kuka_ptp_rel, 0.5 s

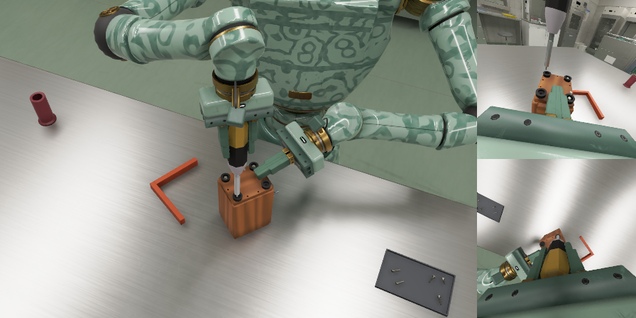R joints 105 25 -69 90 140 -137 93, 542 -107 312, 13 5 -99, 38 -92 0, 33. L joints 64 32 -85 121 7 -43 -105, 473 -69 159, 57 -79 -25, -81 -58 -1, 0. Torso joints 259. Base. Camera 1066 -32 933, -62 -9 -78, -14 99 0

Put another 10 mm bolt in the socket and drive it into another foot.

R: PTP_REL {A1 -0.12, A2 -0.10, A3 0.10, A4 -0.45, A5 -0.13, A6 -0.06, A7 -0.34}
R: GRIP(0.0)
L: PTP_REL {A1 -2.14, A2 -0.37, A3 -0.13, A4 -2.07, A5 -3.18, A6 2.12, A7 -0.04}
